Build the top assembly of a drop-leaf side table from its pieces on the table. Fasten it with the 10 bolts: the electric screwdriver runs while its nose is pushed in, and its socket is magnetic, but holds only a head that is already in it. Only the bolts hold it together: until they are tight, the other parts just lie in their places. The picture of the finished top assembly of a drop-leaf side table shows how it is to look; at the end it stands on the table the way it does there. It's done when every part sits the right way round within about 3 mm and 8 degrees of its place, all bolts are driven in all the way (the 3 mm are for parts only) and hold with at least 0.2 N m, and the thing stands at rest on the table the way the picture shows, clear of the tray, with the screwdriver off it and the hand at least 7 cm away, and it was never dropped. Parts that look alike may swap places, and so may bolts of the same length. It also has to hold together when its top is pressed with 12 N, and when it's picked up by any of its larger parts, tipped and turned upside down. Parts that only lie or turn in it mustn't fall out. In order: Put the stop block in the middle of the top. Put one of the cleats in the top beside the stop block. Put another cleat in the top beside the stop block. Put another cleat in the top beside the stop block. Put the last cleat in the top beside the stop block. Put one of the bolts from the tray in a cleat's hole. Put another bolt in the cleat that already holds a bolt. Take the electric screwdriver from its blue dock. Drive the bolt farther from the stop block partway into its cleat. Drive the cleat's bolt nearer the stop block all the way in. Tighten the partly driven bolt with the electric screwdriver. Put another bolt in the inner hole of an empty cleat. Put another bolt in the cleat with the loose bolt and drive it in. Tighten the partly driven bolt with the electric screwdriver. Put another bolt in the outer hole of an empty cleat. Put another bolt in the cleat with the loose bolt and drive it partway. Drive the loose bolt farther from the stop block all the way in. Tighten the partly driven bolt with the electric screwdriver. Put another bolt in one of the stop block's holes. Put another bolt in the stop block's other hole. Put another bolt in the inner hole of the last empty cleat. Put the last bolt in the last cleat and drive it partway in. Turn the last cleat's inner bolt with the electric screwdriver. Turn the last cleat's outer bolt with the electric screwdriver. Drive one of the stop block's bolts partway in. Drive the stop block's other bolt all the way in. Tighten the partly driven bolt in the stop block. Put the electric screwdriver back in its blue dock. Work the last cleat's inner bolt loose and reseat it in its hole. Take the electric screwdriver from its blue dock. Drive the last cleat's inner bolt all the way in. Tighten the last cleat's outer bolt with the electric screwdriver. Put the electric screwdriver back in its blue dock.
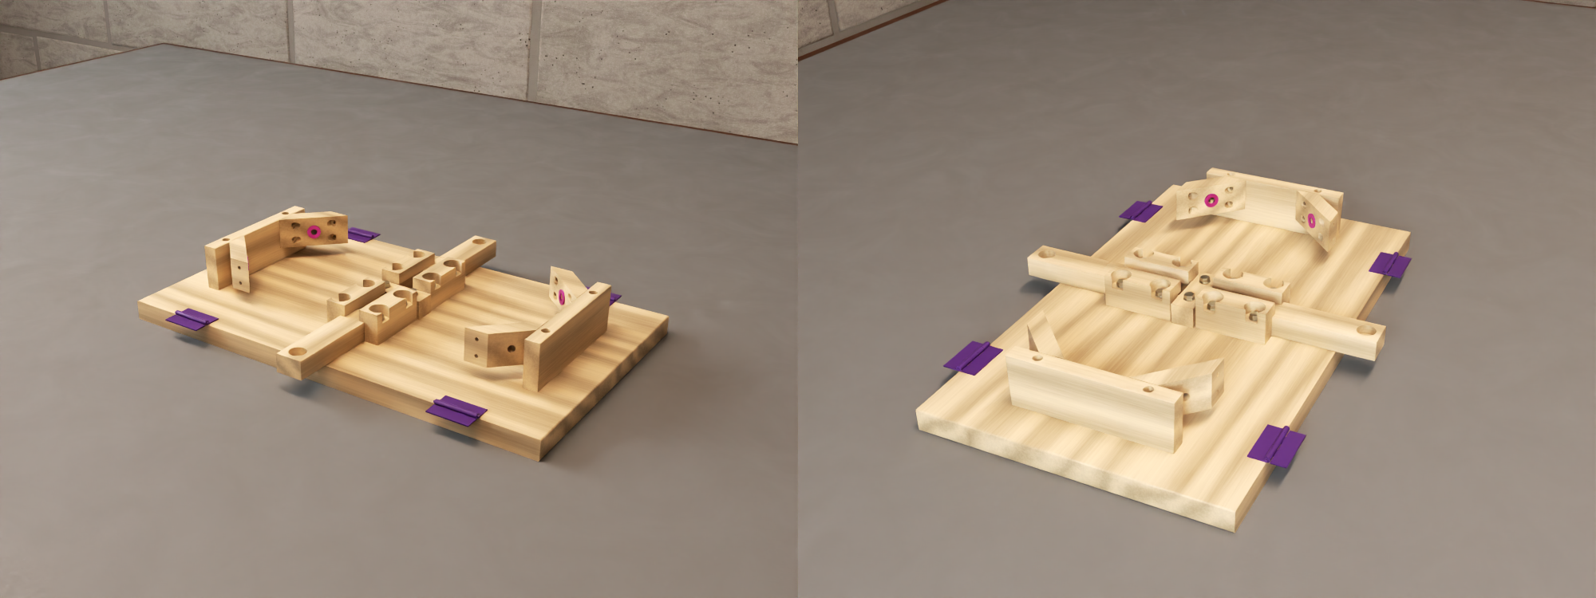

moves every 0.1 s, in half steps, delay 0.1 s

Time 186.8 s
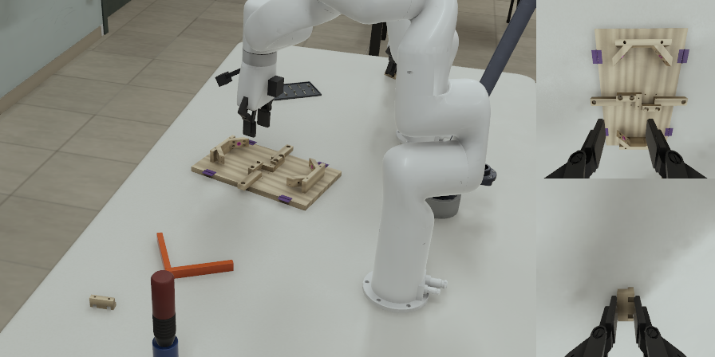C531 R609719789476595482424470442020e597594721 L501690627500600501552500586053e559587547

R499462498
R499454496
R493456492498498501500
R483464478496496499500
R475470462494494500500
